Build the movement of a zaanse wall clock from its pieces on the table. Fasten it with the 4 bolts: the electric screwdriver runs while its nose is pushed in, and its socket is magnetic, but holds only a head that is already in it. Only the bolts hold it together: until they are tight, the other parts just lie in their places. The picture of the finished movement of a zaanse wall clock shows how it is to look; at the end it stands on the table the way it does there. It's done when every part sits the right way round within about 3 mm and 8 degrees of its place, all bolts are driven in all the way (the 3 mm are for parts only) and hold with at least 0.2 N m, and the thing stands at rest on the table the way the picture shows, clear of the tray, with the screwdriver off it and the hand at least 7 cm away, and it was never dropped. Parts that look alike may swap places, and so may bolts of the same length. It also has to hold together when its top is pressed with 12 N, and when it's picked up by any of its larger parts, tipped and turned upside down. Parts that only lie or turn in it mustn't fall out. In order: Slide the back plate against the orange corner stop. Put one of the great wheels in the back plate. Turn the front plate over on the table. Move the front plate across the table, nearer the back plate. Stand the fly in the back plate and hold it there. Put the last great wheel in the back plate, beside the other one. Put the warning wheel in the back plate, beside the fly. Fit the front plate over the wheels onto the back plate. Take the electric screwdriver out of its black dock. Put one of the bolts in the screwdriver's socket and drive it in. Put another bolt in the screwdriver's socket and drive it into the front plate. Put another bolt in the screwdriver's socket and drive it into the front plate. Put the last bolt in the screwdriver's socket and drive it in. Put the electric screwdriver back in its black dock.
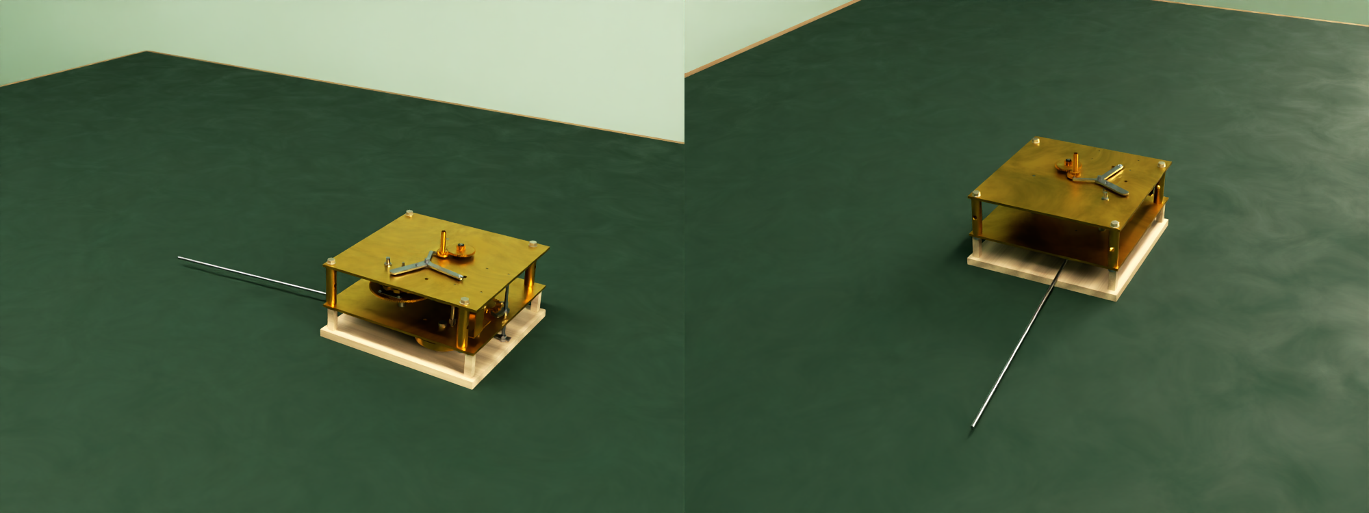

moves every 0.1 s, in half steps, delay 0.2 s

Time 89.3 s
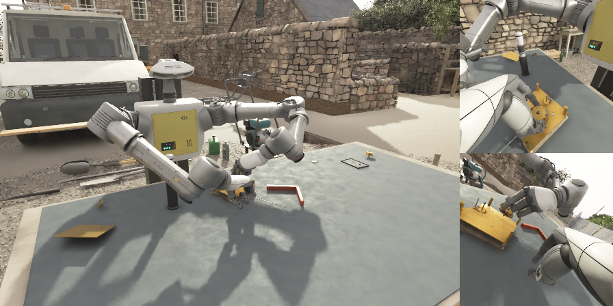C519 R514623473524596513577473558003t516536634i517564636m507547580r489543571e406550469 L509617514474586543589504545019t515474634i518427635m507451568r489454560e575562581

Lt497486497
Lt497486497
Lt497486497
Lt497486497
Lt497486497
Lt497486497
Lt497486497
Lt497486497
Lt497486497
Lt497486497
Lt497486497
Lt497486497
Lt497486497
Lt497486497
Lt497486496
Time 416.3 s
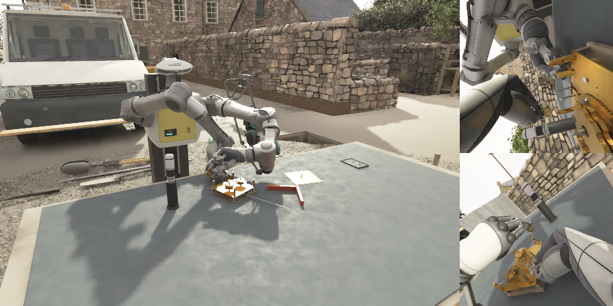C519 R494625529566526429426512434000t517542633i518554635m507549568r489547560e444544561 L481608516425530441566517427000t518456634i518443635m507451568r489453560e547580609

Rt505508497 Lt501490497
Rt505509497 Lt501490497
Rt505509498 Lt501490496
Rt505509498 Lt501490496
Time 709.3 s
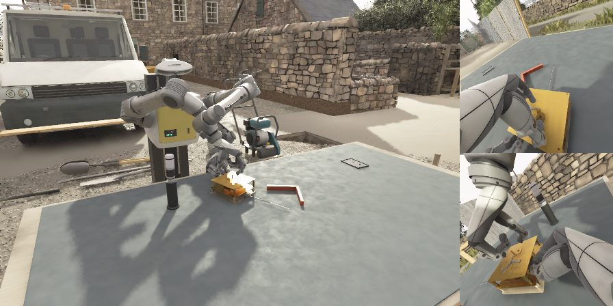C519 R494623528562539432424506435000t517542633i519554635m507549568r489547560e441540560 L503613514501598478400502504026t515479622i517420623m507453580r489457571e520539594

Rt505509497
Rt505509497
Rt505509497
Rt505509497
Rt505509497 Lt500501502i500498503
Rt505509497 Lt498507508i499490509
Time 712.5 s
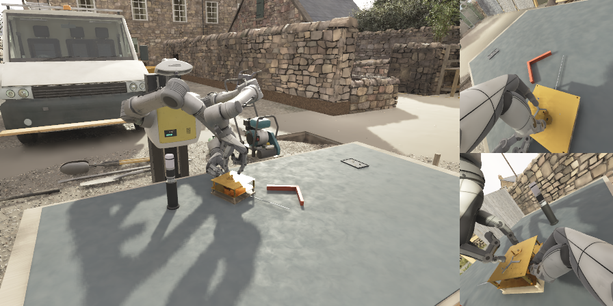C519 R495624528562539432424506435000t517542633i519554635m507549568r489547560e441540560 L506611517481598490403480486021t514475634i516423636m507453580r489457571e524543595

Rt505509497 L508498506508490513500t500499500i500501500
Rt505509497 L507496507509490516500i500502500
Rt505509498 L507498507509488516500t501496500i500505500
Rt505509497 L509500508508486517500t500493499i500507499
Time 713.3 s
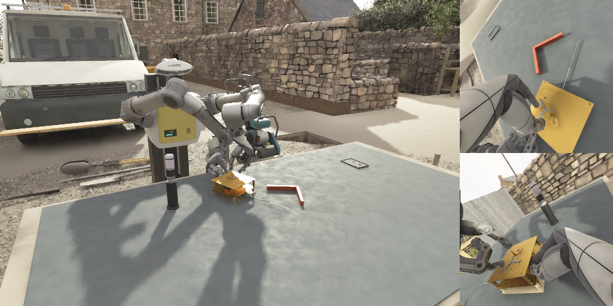C519 R495623528562539432424506435000t517542634i519554635m507549568r489547560e441540560 L509611520460591498414461466009t516468633i517432634m507453579r489457571e528550595

Rt505509497 L519506518508474542500t502479490i504520490m500500497r500500497
Rt505509497 L523508520507472543500t501483493i503516493m500500497r500500497
Rt505509497 L521512522506470548500t498513505i498487505m499500502r500500505
Rt505508497 L521514522504470548500m499499504
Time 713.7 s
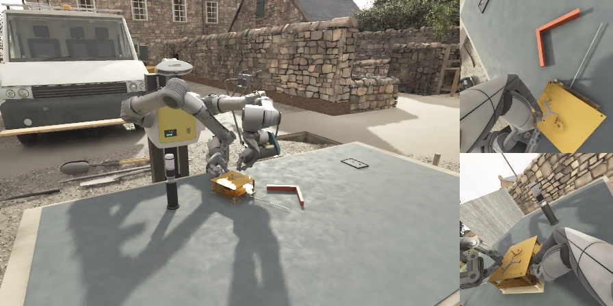C519 R495624528562539432424506435000t517542634i519554635m507549568r489547560e441539560 L512612524438578494434444450000t518454630i519444630m507452575r489456566e534558598

Rt505509497 L520514523502470547500
Rt505508497 L519514522499470548500t499506501m500500502
Rt505509498 L519516522495470547500m500500502
Rt505509498 L518518524492470548500m500501501
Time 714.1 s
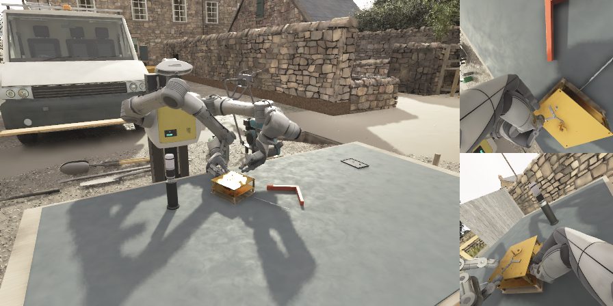C519 R495624528562539432424506435000t517542633i519554635m507549568r489547560e441539560 L515614528418554480469429437007t516466634i517433635m506452578r489456571e545570606

Rt505509498 L512516522493474543500m500501501
Rt505509497 L506516516493476539500m500501501
Rt505508497 L494516506495484525500
Rt505508497 L482516495498492513500
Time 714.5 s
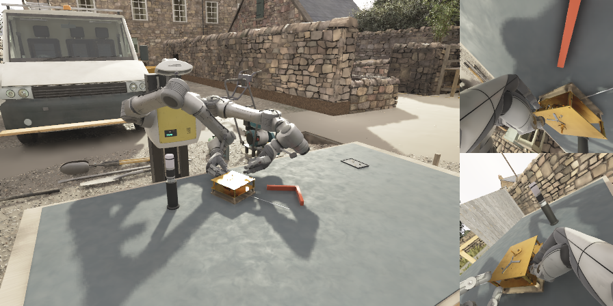C519 R495623528562539432424506435000t517543634i519554635m507549568r489547560e441539560 L518617531411524460507423437009t516467634i517432635m507452579r489456571e555584619

Rt505508497 L475510490
Rt505508497 L481506492499500502500
Rt505509497 L489502498
Rt505509497
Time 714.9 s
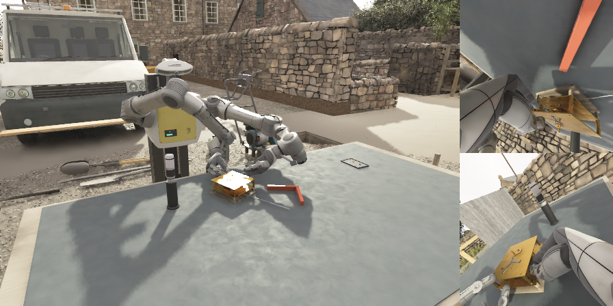C519 R495624528562539432424506435000t517542634i519554635m507549568r489547560e441539560 L516620530413512453522423440009t516467634i517432635m507453580r489456571e556592623

Rt505509497
Rt505509497
Rt505509497
Rt505509497
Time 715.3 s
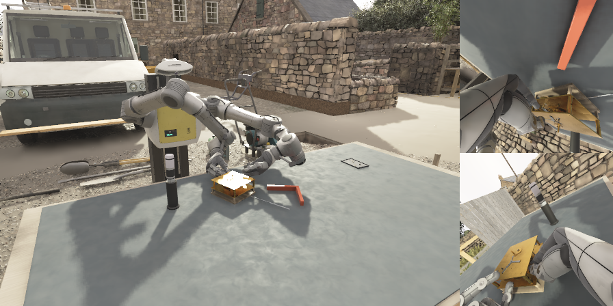C519 R495623528562539432424506435000t517542633i519554635m507549568r489547560e441539560 L515620530412511453522423440009t516467634i517432635m507453580r489456571e556592622

Rt505509497
R497500501t505509497
Rt505509497 L497500501
Rt505509497
Rt505509497
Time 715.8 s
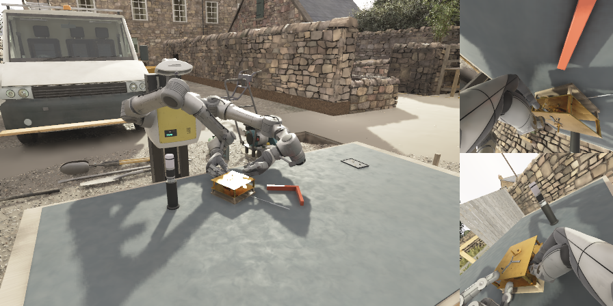C519 R495624528562539432424506435000t517542634i519554635m507549568r489547560e441540560 L515620530412511453522423440009t516467634i517432635m507453580r489456571e556592622

Rt505509497
Rt505509497
Rt505509497
Rt505509497
Rt505509497
Rt505509497
R499500502t505509497
Rt505509497 L499500502
R497500501t505509497
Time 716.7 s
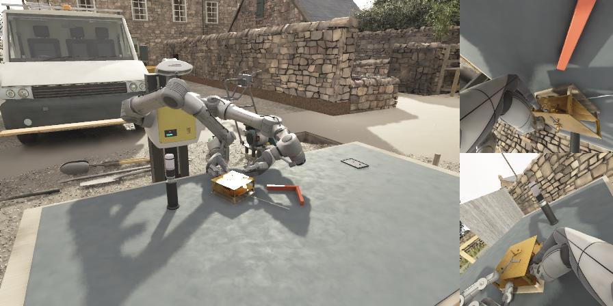C519 R495624528562539432424506435000t517542634i519554635m507549568r489547560e441540560 L515620530412511453522423440009t516467634i517432635m507453580r489456571e556592622

Rt505508498
Rt505509498 L496498502
Rt505509497
Rt505509497
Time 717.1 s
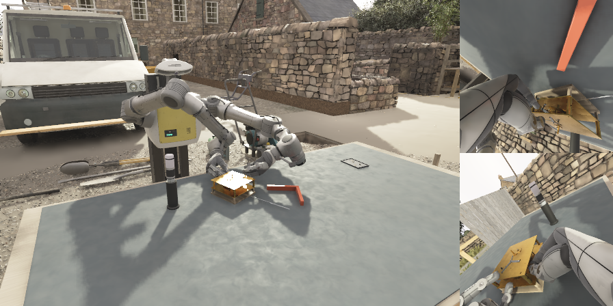C519 R494624528562539432424506435000t517542634i519554635m507549568r489547560e441540560 L515621530412511453522423440009t516467634i517432635m507453580r489456571e556592622

Rt505509497
Rt505508497
Rt505508497 L497496501
R499496502t505509497 L497494501
Rt505509497
R497496501t505509497
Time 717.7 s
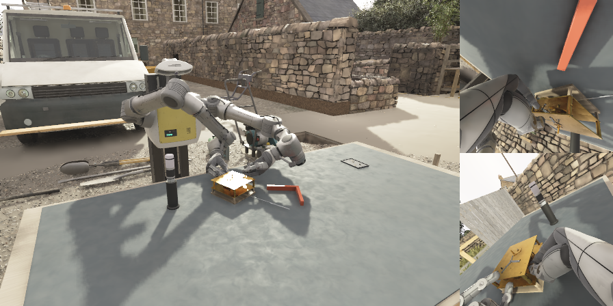C519 R494624528562539432424506435000t517542633i519554635m507549568r489547560e441540560 L515621530412511453522423440009t516467634i517432635m507453580r489456571e556592622

Rt505509498
Rt505509497
Rt505509497
Rt505509497
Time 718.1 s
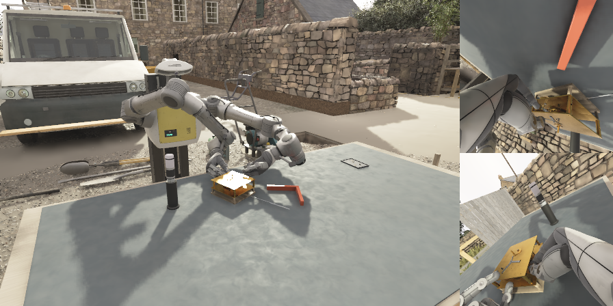C519 R495624528562539432424506435000t517542634i519554635m507549568r489547560e441540560 L515620530412511453522423440009t516467634i517432635m507453580r489456571e556592622

Rt505509497
Rt505509497
Rt505509497
Rt505509497
Rt505509497
Rt505509497
Rt505509497
Rt505509497
Rt505509497
Rt505509497
Rt505509497
Rt505509497
Rt505509497
Rt505509497
Rt505509497
Rt505509497
Rt505509497
Rt505509497
Rt505509497
Rt505509497
Rt505509497
Rt505509497
Rt505509497
Rt505509497
Rt505509497
Rt505509497
Rt505509497
Rt505509497
Rt505509497
Rt505509497
Rt505509497
Rt505509497
Rt505509497
Rt505509497
Rt505509497
Rt505509497
Rt505509497
Rt505509497
Rt505509497
Rt505509497
Rt505509497
Rt505509497
Rt505509497
Rt505509497
Rt505509497
Rt505509497
Rt505509497
Rt505509497
Rt505509497
Rt505509497
Rt505509497
Rt505509497
Rt505509497
Rt505509497
Rt505509497
Rt505509497
Rt505509497
Rt505509497
Rt505509497
Rt505509497
Rt505509497
Rt505509497
Rt505509497
Rt505509497
Rt505509497
Rt505509497
Rt505509497
Rt505509497
Rt505509497
Rt505509497
Rt505509497
Rt505509497
Rt505509497
Rt505509497
Rt505509497
Rt505509497
Rt505509497
Rt505509497
Rt505509497
Rt505509497
Rt505509497
Rt505509497
Rt505509497
Rt505509497
Rt505509497
Rt505509497
Rt505509497
Rt505509497
Rt505509497
Rt505509497
Rt505509497
Rt505509497
Rt505509497
Rt505509497
Rt505509497
Rt505509497
Rt505509497
Rt505509497
Rt505509497
Rt505509497
Rt505509497 L494500498
Rt505509497 L491500499502498501500
Rt505509497 L491498499
Rt505509497 L491498499
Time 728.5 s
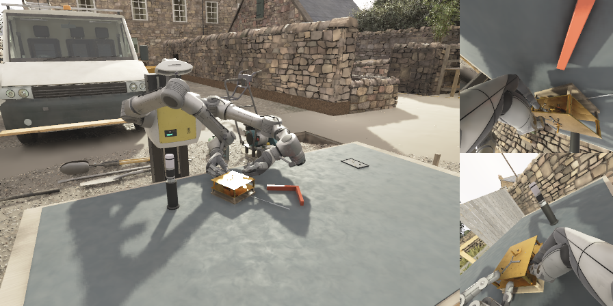C519 R494624528562539432424506435000t517542634i519554635m507549568r489547560e441540560 L514621529412511453522423440009t516467634i517432635m507453580r489456571e555592622

Rt505509497 L491498499
Rt505509497 L494498498
Rt505509497 L496496499
Rt505509497 Li499499500
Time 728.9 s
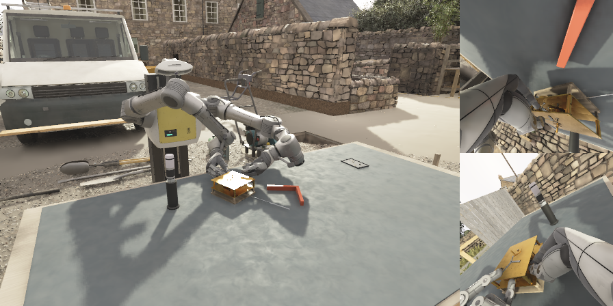C519 R495624528562539432424506435000t517542634i519554635m507549568r489547560e441540560 L513621529413511452523424440009t516467634i517432635m507453580r489456571e555593622

Rt505509497
Rt505509497
Rt505509497
Rt505509497
Rt505509497 Li499499500
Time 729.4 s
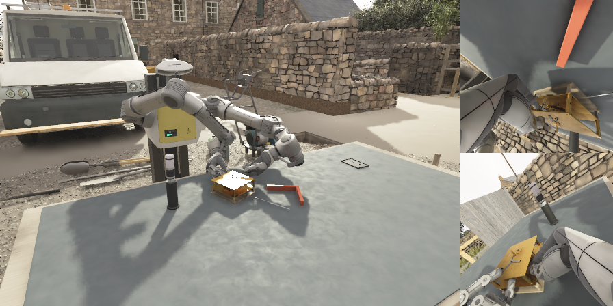C519 R494624528562539432424506435000t517542634i519554635m507549568r489547560e441540560 L513620529413511452523424440009t516467634i516432635m507453580r489456571e555593622

Rt505509497
Rt505509497 Li499498501
Rt505509497
Rt505509497
Rt505509497
Rt505509497
Rt505509497
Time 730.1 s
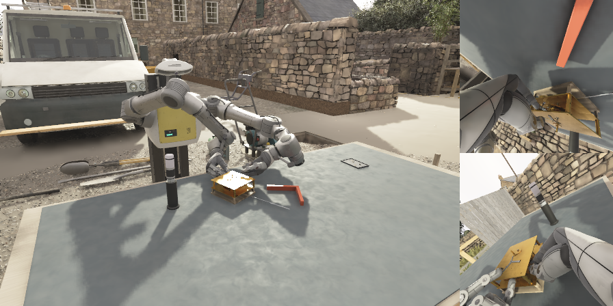C519 R494624528562539432424506435000t517542634i519554635m507549568r489547560e441539560 L513620529413511452523424440009t516467634i516431636m507453580r489456571e555592622

Rt505509497
Rt505509497 Li500499499
Rt505509497
Rt505509497 Li500500499
Rt505509497
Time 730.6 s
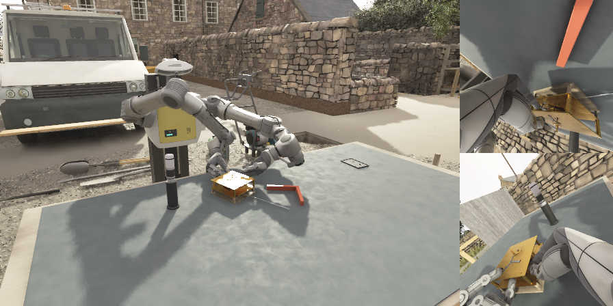C519 R494624528562539432424506435000t517542634i519554635m507549568r489547560e441540560 L513620529413511453523424440010t516467634i516431635m507453580r489456571e555592622

Rt505509497
Rt505509497
Rt505509497 Li499500501
Rt505509497
Rt505509497
Rt505509497
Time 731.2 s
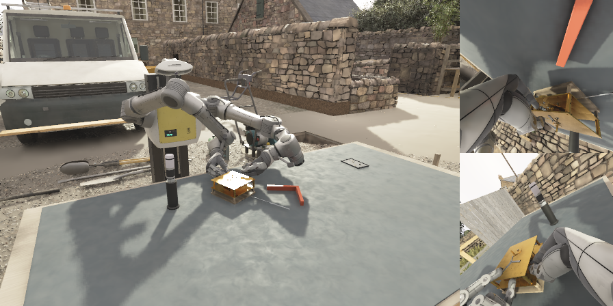C519 R494624528562539432424506435000t517542634i519554635m507549568r489547560e441540560 L513620529413511452523424440009t516467634i516431635m507453580r489456571e555593622

Rt505509497
Rt505509497
Rt505509497
Rt505509497 Li500501500
Rt505509497
Rt505509497
Rt505509497 Li500500499
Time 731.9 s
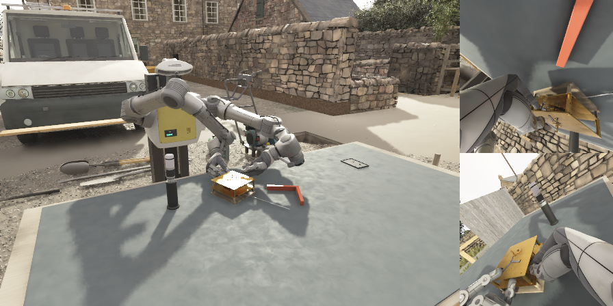C519 R494624528562539432424506435000t517542634i519554635m507549568r489547560e441540560 L513620529413511452523424440009t516467634i516431636m507453580r489456571e555592622

Rt505509497
Rt505509497
Rt505509497
Rt505509497
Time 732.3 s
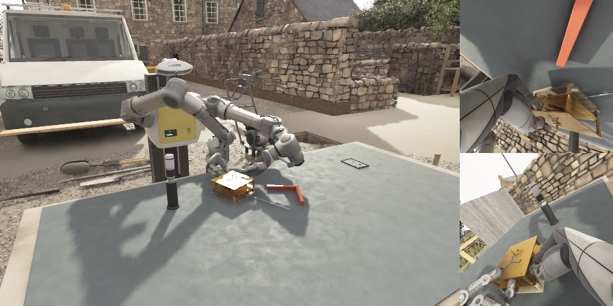C519 R494624528562539432424506435000t517542634i519554635m507549568r489547560e441540560 L513620529413511452523424440009t516467634i517432635m507453580r489456571e555593622

Rt505509497
Rt505509497 Li499499501
Rt505509497
Rt505509497
Rt505509497 Li499499500
Rt505509497
Rt505509497 L494498501
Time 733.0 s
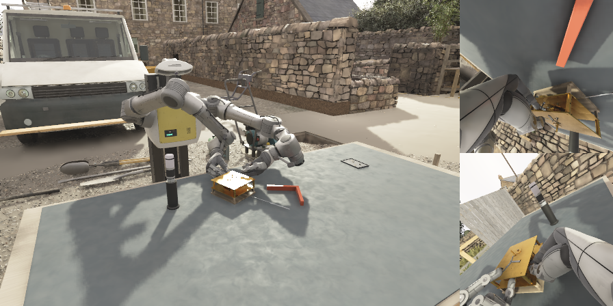C519 R494624528562539432424506435000t517542634i519554635m507549568r489547560e441540560 L513620529413511452523424440009t516467634i516432636m507453580r489456571e555593622

Rt505509497 L493498500i499499500
Rt505509497
Rt505509497
Rt505509497
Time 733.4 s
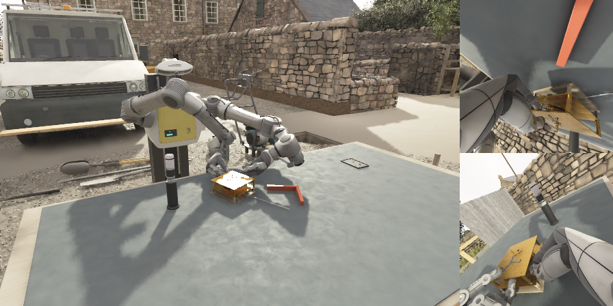C519 R495624528562539432424506435000t517542634i519554635m507549568r489547560e441540560 L513620529413511452523424440009t516467634i516432635m507453580r489456571e555593622

Rt505509497 Li499498500
Rt505509497
Rt505509497
Rt505509497
Rt505509497
Rt505509497
Rt505509497 Li499498501
Rt505509497
Rt505509497
Rt505509497
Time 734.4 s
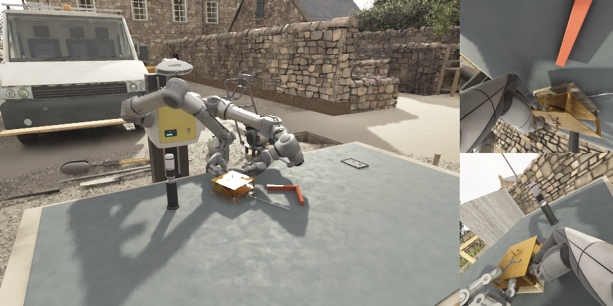C519 R494624528562539432424506435000t517542634i519554635m507549568r489547560e441540560 L513620529413511452523424440009t516467634i516431636m507453580r489456571e555593622

Rt505509497
Rt505509497 L497498501i500501499
Rt505509497
Rt505509497
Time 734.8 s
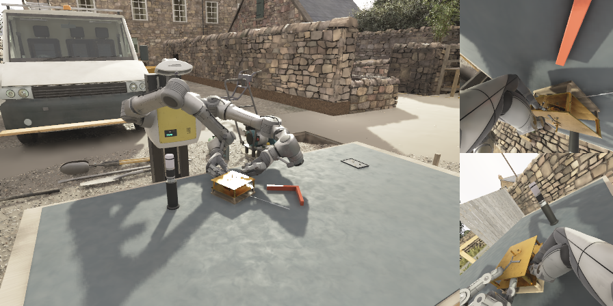C519 R494624528562539432424506435000t517542634i519554635m507549568r489547560e441540560 L512620529413511452523424440010t516467634i516430636m507453580r489456571e555593621

Rt505509497 Li500501500
Rt505509497
Rt505509497
Rt505509497
Rt505509497
Rt505509497
Rt505509497 Li500501499
Rt505509497 Li500502499
Rt505509497
Rt505509497
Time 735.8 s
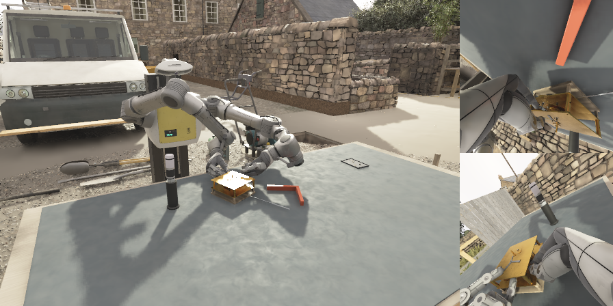C519 R494624528562539432424506435000t517542634i519554635m507549568r489547560e441540560 L512620528413511452523424440010t516467634i516431636m507453580r489456571e555593621

Rt505509497
Rt505509497 Li500502500
Rt505509497
Rt505509497
Rt505509497
Rt505509497
Rt505509497
Rt505509497
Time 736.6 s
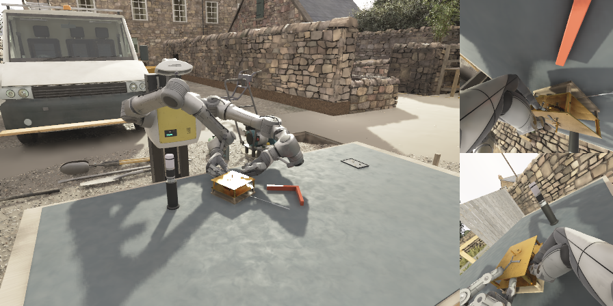C519 R494624528562539432424506435000t517542634i519554635m507549568r489547560e441540560 L512620528413511452523424440009t516467634i516431635m507453580r489456571e555593621

Rt505509497
Rt505509497
Rt505509497
Rt505509497
Rt505509497
Rt505509497
Rt505509497
Rt505509497
Rt505509497
Rt505509497
Rt505509497 Li499501500
Rt505509497 L496498502
Rt505509497
Rt505509497
Rt505509497
Rt505509497
Rt505509497
Rt505509497 Li500501499
Rt505509497
Rt505509497
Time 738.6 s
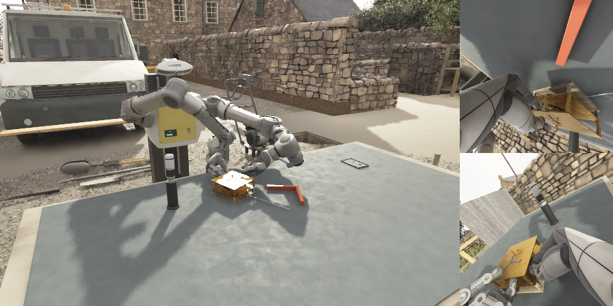C519 R494624528562539432424506435000t517542634i519554635m507549568r489547560e441540560 L512621529413511452523424440009t516467634i516432636m507453580r489456571e555593622

Rt505509497
Rt505509497
Rt505509497
Rt505509497 Li499501500
Rt505509497
Rt505509497
Rt505509497
Rt505509497
Rt505509497
Rt505509497 Li499500500
Rt505509497
Rt505509497
Rt505509497
Rt505509497
Rt505509497
Rt505509497
Rt505509497
Rt505509497
Rt505509497
Rt505509497
Rt505509497
Rt505509497
Rt505509497
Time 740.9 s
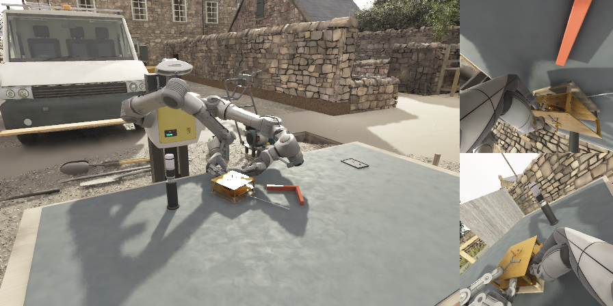C519 R494624528562539432424506435000t517542634i519554635m507549568r489547560e441540560 L512621529413511452523424440009t516468634i516431636m507453580r489456571e555593622

Rt505509497
Rt505509497
Rt505509497
Rt505509497
Rt505509497
Rt505509497
Rt505509497
Rt505509497
Rt505509497
Rt505509497
Rt505509497
R496498502t505509497
Rt505509497
Rt505509497
Rt505509497 Li500500499
Rt505509497 Li500500499
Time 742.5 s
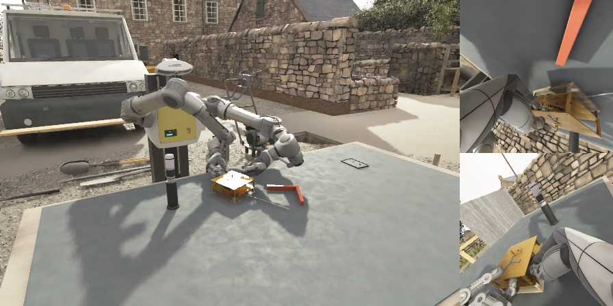C519 R494624528562539432424506435000t517542634i519554635m507549568r489547560e441539560 L512621529413511452523424440009t516468634i516431636m507453580r489456571e555593622

Rt505509497 Li500499500
Rt505509497 Li500500501
Rt505509497
Rt505509497
Rt505509497
Rt505509497
Rt505509497
Rt505509497
Rt505509497
Rt505509497
Rt505509497
Rt505509497
Rt505509497
Rt505509497
Rt505509497
Rt505509497
Rt505509497
Rt505509497
Rt505509497
Rt505509497
Rt505509497
Rt505509497
Rt505509497 L496498499
Rt505509497
Rt505509497
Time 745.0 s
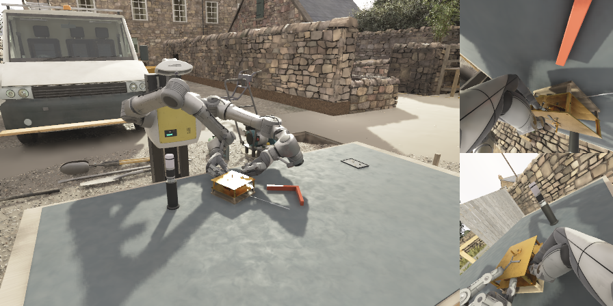C519 R494624528562539432424506435000t517542634i519554635m507549568r489547560e441539560 L512621529413511452523424440009t516468634i517431636m507453580r489456571e555593622

Rt505509497 L496496502i500500499
Rt505509497
Rt505509497
Rt505509497
Rt505509497 Li499501500
Rt505509497
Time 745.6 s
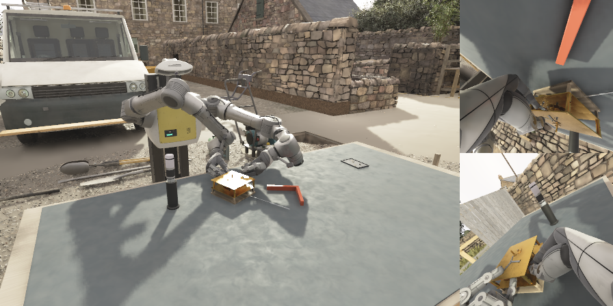C519 R494624528562539432424506435000t517542634i519554635m507549568r489547560e441539560 L512620528413511452523424440010t516468634i517431635m507453580r489456571e555593621

Rt505509497
Rt505509497
Rt505509497
Rt505509497
Rt505509497
Rt505509497
Rt505509497
Rt505509497 Li500501500
Rt505509497
Rt505509497
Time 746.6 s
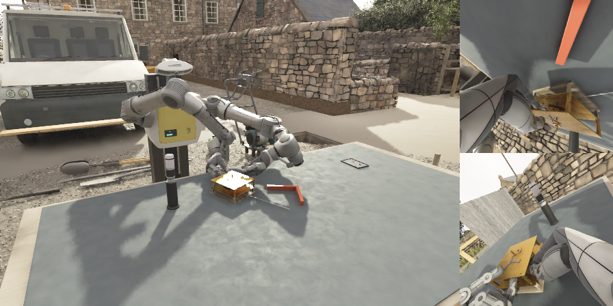C519 R494624528562539432424506435000t517542634i519554635m507549568r489547560e441539560 L512620528413511452523424440009t516468634i516431635m507453580r489456571e555593621

Rt505509497
Rt505509497
Rt505509497
Rt505509497
Rt505509497 Li499501500
Rt505509497
Rt505509497
Rt505509497
Rt505509497
Rt505509497
Rt505509497
Rt505509497
Rt505509497
Rt505509497
Rt505509497
Rt505509497
Rt505509497
Rt505509497
Rt505509497
Rt505509497
Rt505509497
Rt505509497
Rt505509497 Li500501499
Rt505509497
Rt505509497
Rt505509497 L501498503
Rt505509497 L502498504
Rt505509497 L502498504
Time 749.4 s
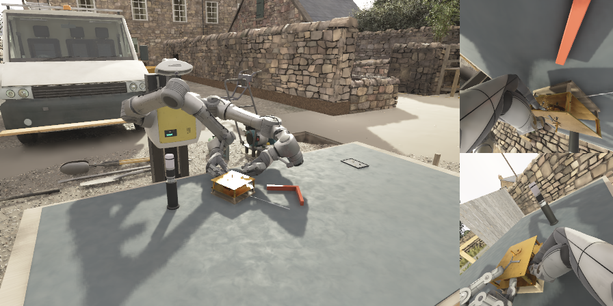C519 R494624528562539432424506435000t517542634i519554635m507549568r489547560e441539560 L512620528413511452523424440009t516468634i516431635m507453580r489456571e555593621

Rt505509497 L505498503
Rt505509497 L508498506i500499501
Rt505509497 L508498506
Rt505509497 L505498503
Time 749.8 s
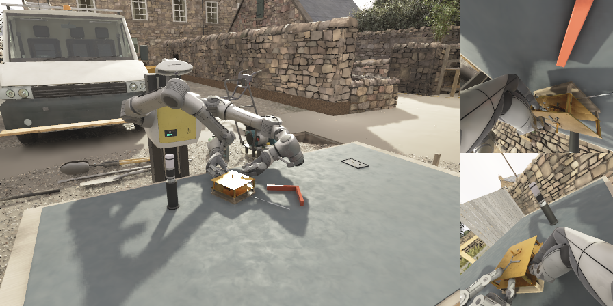C519 R494624528562539432424506435000t517542634i519554635m507549568r489547560e441539560 L513620529413511452523424440009t516468634i517432635m507453580r489456571e555593622

Rt505509497
Rt505509497
Rt505509497
Rt505509497
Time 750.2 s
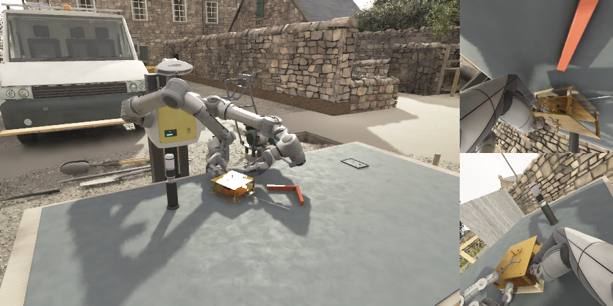C519 R494624528562539432424506435000t517542634i519554635m507549568r489547560e441539560 L515621529413511452523424440009t516468634i517431636m507453580r489456571e556593622

Rt505509497
Rt505509497
Rt505509497
Rt505509497
Rt505509497
Rt505509497
Rt505509497
Rt505509497
Rt505509497
Rt505509497
Rt505509497
Rt505509497
Rt505509497
Rt505509497
Rt505509497
Rt505509497
Rt505509497
Rt505509497
Rt505509497
Rt505509497
Rt505509497
Rt505509497
Rt505509497
Rt505509497
Rt505509497
Rt505509497
Rt505509497
Rt505509497
Rt505509497
Rt505509497
Rt505509497
Rt505509497
Rt505509497
Rt505509497
Rt505509497
Rt505509497
Rt505509497
Rt505509497
Rt505509497
Rt505509497
Rt505509497
Rt505509497
Rt505509497
Rt505509497
Rt505509497
Rt505509497
Rt505509497
Rt505509497
Rt505509497
Rt505509497
Rt505509497
Rt505509497
Rt505509497
Rt505509497
Rt505509497
Rt505509497
Rt505509497
Rt505509497
Rt505509497
Rt505509497
Rt505509497
Rt505509497
Rt505509497
Rt505509497
Rt505509497
Rt505509497
Rt505509497
Rt505509497
Rt505509497
Rt505509497
Rt505509497
Rt505509497
Rt505509497
Rt505509497
Rt505509497
Rt505509497
Rt505509497
Rt505509497
Rt505509497
Rt505509497
Rt505509497
Rt505509497
Rt505509497
Rt505509497
Rt505509497
Rt505509497
Rt505509497
Rt505509497
Rt505509497
Rt505509497
Rt505509497
Rt505509497
Rt505509497
Rt505509497
Rt505509497
Rt505509497
Rt505509497
Rt505509497
Rt505509497
Rt505509497
Rt505509497
Rt505509497
Rt505509497
Rt505509497
Rt505509497
Rt505509497
Rt505509497
Rt505509497
Rt505509497
Rt505509497
Rt505509497
Rt505509497
Rt505509497
Rt505509497
Rt505509497
Rt505509497
Rt505509497
Rt505509497
Rt505509497
Rt505509497
Rt505509497
Rt505509497
Rt505509497
Rt505509497
Rt505509497
Rt505509497
Rt505509497
Rt505509497
Rt505509497
Rt505509497
Rt505509497
Rt505509497
Rt505509497
Rt505509497
Rt505509497
Rt505509497
Rt505509497
Rt505509497
Rt505509497
Rt505509497
Rt505509497
Rt505509497
Rt505509497
Rt505509497
Rt505509497
Rt505509497
Rt505509497
Rt505509497
Rt505509497
Rt505509497
Rt505509497
Rt505509497
Rt505509497
Rt505509497
Rt505509497
Rt505509497
Rt505509497
Rt505509497
Rt505509497
Rt505509497
Rt505509497
Rt505509497
Rt505509497
Rt505509497
Rt505509497
Rt505509497
Rt505509497
Rt505509497
Rt505509497
Rt505509497
Rt505509497 L496498502498500499500
Rt505509497 L493498500
Rt505509497 L488500499499502497500
Rt505509497 L487498498
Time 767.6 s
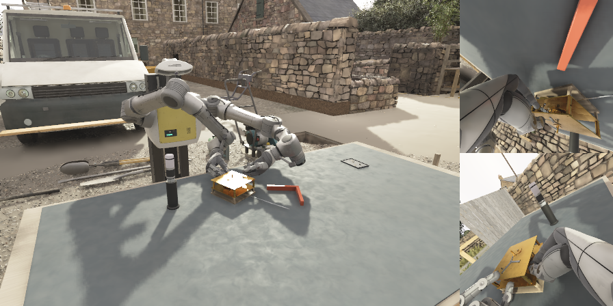C519 R494624528562539432424506435000t517542634i519554635m507549568r489547560e441539560 L514621529413511452523423440009t516468634i517431636m507453580r489456571e556593622

Rt505509497 L489498498498500499500
Rt505509497 L491498499
Rt505509497 L493498500
Rt505509497
